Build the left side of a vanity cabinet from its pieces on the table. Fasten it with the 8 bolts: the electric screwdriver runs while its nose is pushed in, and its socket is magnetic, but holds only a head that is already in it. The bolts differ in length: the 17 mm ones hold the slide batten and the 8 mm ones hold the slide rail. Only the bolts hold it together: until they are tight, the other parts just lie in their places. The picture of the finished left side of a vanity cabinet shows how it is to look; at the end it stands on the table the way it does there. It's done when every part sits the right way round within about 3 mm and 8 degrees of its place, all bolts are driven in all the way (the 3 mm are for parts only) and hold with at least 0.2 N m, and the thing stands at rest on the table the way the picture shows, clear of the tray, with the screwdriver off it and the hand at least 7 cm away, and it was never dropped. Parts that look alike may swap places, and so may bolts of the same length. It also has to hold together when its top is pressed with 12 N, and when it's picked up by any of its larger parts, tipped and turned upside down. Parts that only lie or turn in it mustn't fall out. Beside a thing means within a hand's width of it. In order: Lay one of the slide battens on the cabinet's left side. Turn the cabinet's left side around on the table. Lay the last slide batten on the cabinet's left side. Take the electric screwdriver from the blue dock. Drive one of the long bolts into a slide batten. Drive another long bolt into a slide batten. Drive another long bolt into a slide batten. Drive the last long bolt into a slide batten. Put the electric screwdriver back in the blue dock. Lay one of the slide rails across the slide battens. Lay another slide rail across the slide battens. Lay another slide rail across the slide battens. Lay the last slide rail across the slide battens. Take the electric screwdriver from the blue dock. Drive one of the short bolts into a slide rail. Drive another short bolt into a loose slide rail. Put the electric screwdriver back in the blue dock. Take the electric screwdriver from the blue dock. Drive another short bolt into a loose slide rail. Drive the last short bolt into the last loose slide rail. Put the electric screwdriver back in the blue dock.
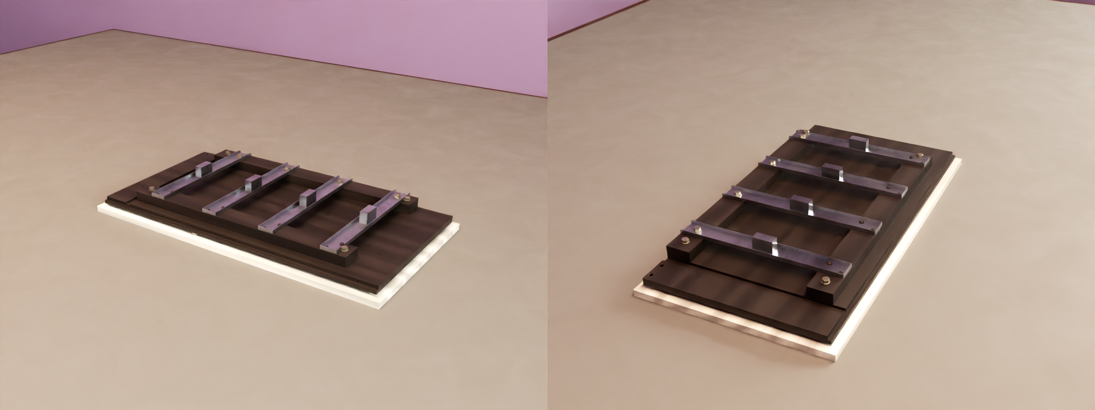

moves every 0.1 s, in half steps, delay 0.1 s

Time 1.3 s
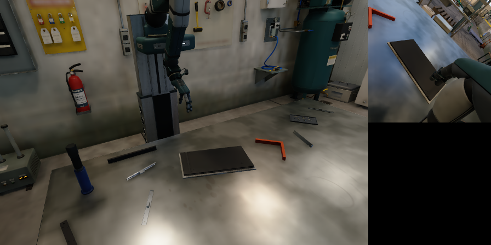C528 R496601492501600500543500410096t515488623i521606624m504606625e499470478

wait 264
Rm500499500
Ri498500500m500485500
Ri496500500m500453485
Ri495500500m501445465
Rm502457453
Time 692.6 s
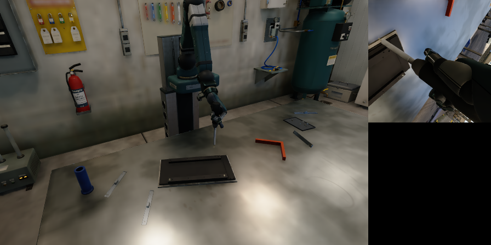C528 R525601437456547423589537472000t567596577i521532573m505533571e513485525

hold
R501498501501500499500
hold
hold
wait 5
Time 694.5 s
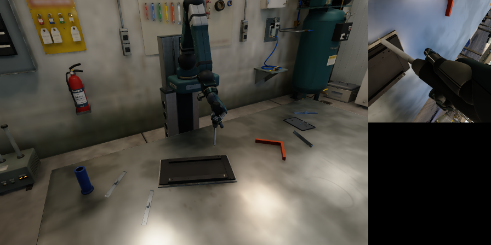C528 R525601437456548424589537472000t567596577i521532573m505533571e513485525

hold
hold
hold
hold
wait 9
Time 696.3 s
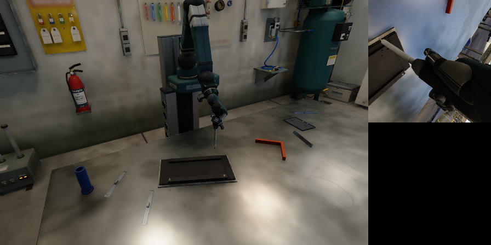C528 R525602430455548425589536471000t567596577i521532573m505533571e513488521

R506510456
R502512476501502499500
R502508493
R504504499
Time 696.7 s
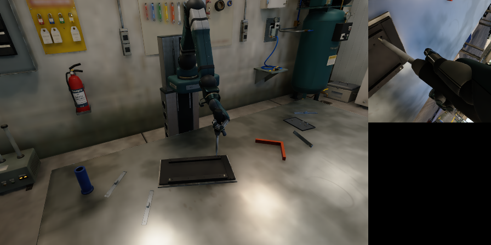C528 R525604424455549426588535469000t567596577i521532573m505533571e514492517

hold
R504504502
hold
R501502501
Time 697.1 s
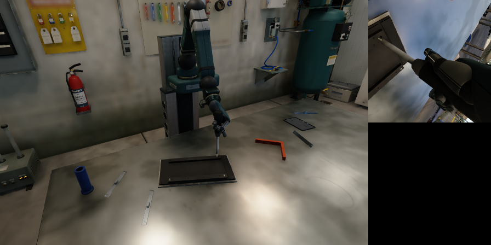C528 R526605424455549425588535469000t567596577i521532573m505533571e514492516

hold
hold
hold
hold
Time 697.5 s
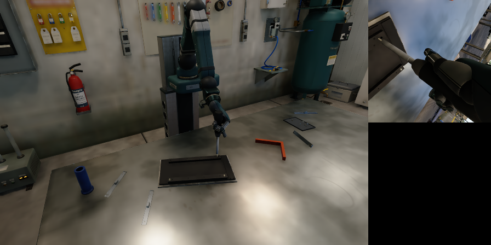C528 R526605424455549426588535469000t567596577i521532572m505533571e514492516

hold
hold
hold
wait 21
R501496499
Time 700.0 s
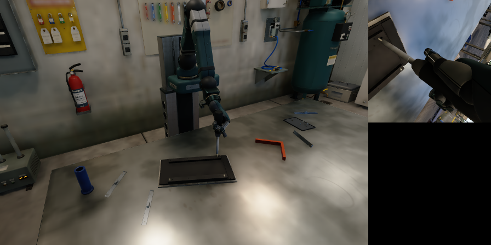C528 R526605424455549426588535469000t567596577i521532572m505533571e514492516

R504494499
R507494499499498499500
R510498499
hold
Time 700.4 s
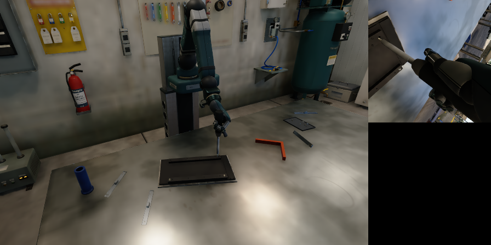C528 R527605423455549425589535470000t567596577i521532572m505533571e514492516

R504500499
R503500500
R504502502
R503502503
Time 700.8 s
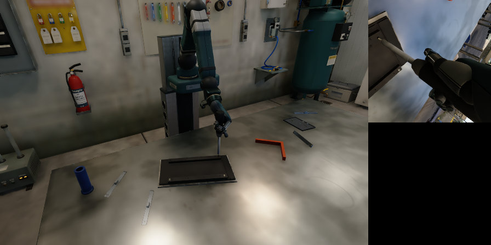C528 R527605423456549425589535470000t567596577i521532572m505533571e515492516

R500502503
hold
hold
hold
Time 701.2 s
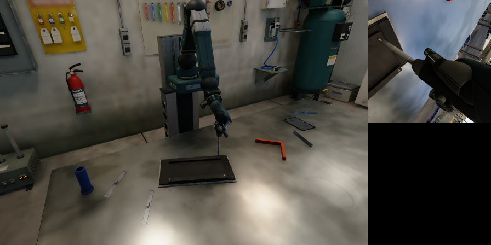C528 R527605423456549425589535470000t567596577i521532572m505533571e515492516

hold
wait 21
R500498500
R500496500
R499496501
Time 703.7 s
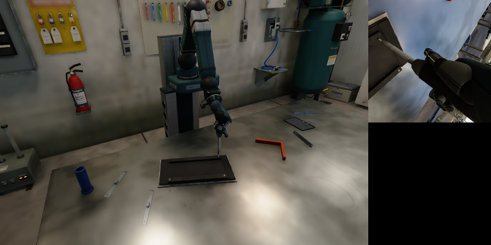C528 R527605423456549425589535470000t567596577i521532572m505533571e515492516

hold
hold
R503500500
hold
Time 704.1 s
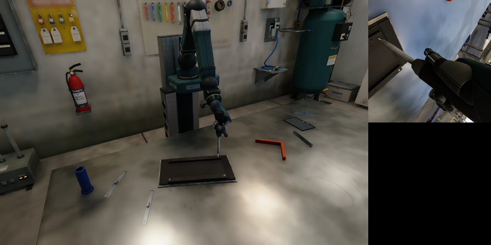C528 R527605424455549425589535470000t567596577i521532572m505533571e514492516

R501500501
R500502500
hold
R501502501
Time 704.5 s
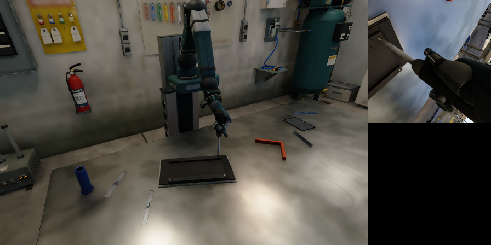C528 R527606423455549425589535470000t567596577i521532572m505533571e514493516

R501500501
hold
hold
hold
hold
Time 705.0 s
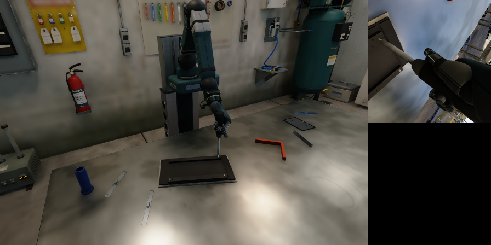C528 R527606423455549425589535470000t567596577i521532572m505533571e515493516

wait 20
R501500501
R503502503
R503504503
R503504500
R503504500
R501504501
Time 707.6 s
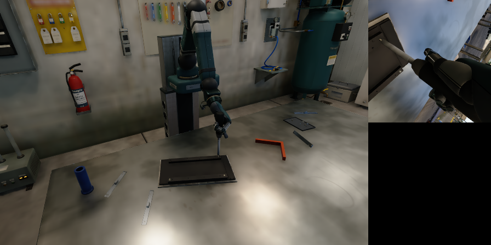C528 R527607423456549425589535470000t567596577i521532572m505533571e515493515

hold
R500502500
hold
R500502500
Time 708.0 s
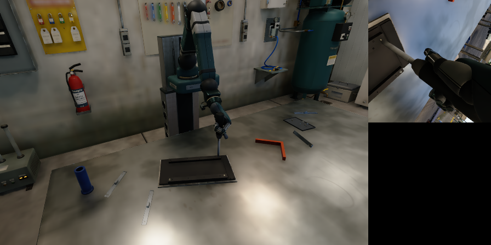C528 R527608423456549425589535470000t567596577i521532572m505533571e515494514

hold
hold
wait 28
R501500501
hold
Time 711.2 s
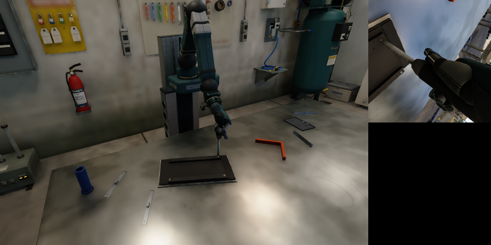C528 R527608424456549425589535470000t567596577i521532572m505533571e515494514

R501502501
R501504499
R501506499
R501506499
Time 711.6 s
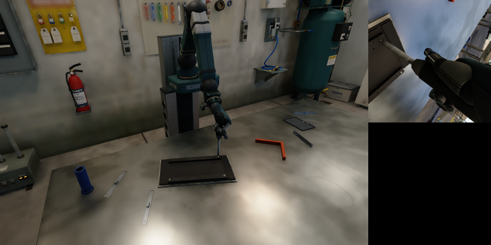C528 R527608423456549425589535470000t567596577i521532572m505533571e515494514

R501506499
R500506500
R500506500
R500506500
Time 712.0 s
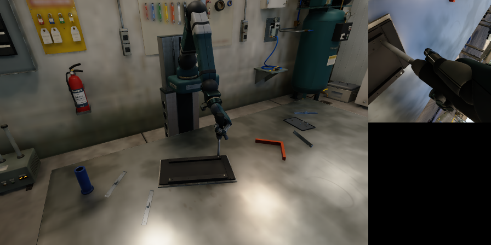C528 R528608423456549425589535470000t567595578i521532572m505533571e515494514

R500506500i501501491
R500506500
R499508499
hold
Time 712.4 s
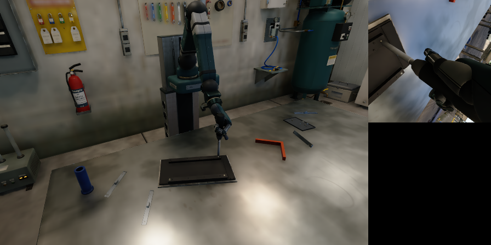C528 R528609423456549425589535470000t567595578i522532572m505533571e515495513

hold
hold
hold
hold
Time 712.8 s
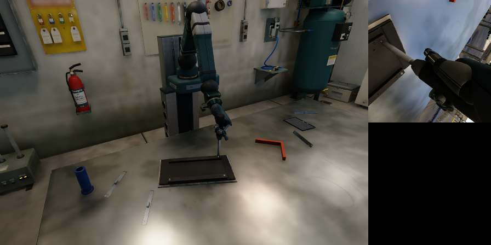C528 R528609423456549425589535470000t567595578i522532572m505533571e515495513

R499506501
hold
hold
R499506499
